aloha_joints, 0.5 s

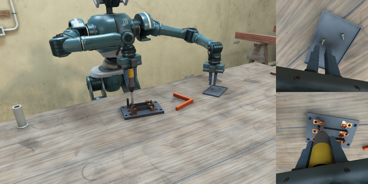R joints 89 25 -86 99 -90 94 -116, 441 -63 164, 0 0 -100, -18 98 0, 35. L joints 54 66 -59 85 -104 86 141, 466 442 47, 0 -1 -100, 82 57 0, 13. Torso joints 340. Base. Camera 1364 -434 529, -84 37 -40, 43 90 -6
[0.939, 1.145, -1.026, 1.480, -1.812, 1.504, 2.453, 0.12, 1.560, 0.443, -1.506, 1.731, -1.573, 1.632, -2.032, 0.31, 0.340, 0.000, 0.000, 0.000]

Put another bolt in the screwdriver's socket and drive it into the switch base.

[0.940, 1.144, -1.026, 1.478, -1.812, 1.505, 2.452, 0.12, 1.552, 0.444, -1.510, 1.726, -1.575, 1.626, -2.037, 0.18, 0.340, 0.000, 0.000, 0.000]
